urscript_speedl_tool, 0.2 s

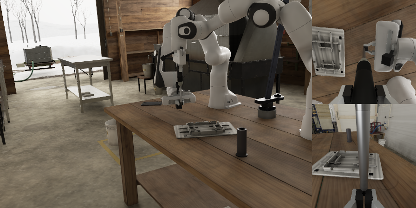R 118 423 1684, 13 12 -98, -99 0 -13, 2. L 118 222 1674, -3 100 -1, -12 1 99, 31. Camera 523, -2 24 97, 100 6 0

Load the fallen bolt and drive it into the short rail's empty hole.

speedl(in_tool([0.000, 0.000, 0.000, 0.00, 0.00, 0.00]), a=5) # right
rq_move(255) # right
speedl(in_tool([0.001, -0.002, -0.022, 0.00, 0.00, 0.00]), a=5) # left
rq_move(254) # left
